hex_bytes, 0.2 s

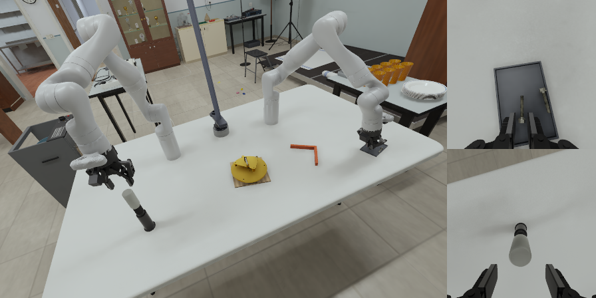R -419 473 467, 0 100 0, -99 0 -11, 60. L 629 709 795, 34 93 17, 45 0 -89, 15. Camera 749, -9 63 78, 99 14 0

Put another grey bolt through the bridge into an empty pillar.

8008008008008008004BF8097FA8567F77EE7F3D30
